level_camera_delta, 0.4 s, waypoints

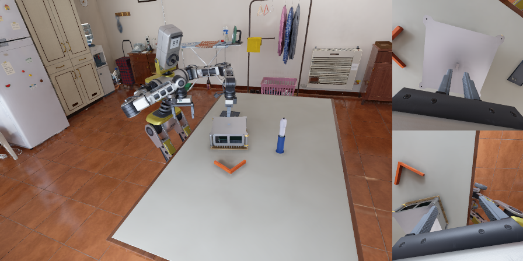R -129 601 1163, 0 100 0, -99 0 14, 97. L 146 678 1290, -6 100 1, 16 0 99, 26. Base. Camera 873, -5 52 85, 100 9 0

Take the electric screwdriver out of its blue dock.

R505500502500499500500 L505500507500499500500 B500500512
